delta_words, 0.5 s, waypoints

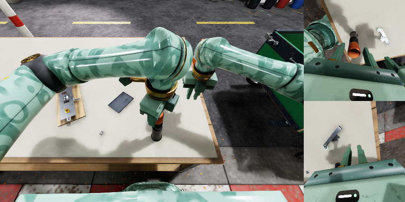R 174 415 321, 0 100 -1, 100 0 -9, 19. L 16 334 185, -3 100 2, 49 0 87, 56. Base. Camera 525, 0 81 58, 100 0 0

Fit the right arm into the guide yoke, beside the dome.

R left 39 down 14 away 10 ccw 38 open 5 L left 23 up 35 away 15 ccw 13
